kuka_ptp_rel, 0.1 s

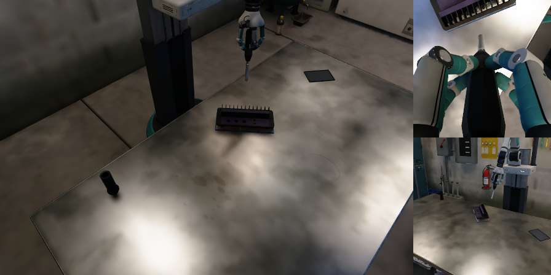R joints -2 15 128 -19 30 -126, 503 -23 324, 14 -16 -98, -80 57 -21, 27, tips 0 -21 144, 19 -7 144, 13 17 144, -13 18 145, -20 -6 144. Torso joints 832. Base. Camera 1103 -917 973, -45 47 -76, 73 69 -1

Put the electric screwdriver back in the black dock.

GRIP(12.4)
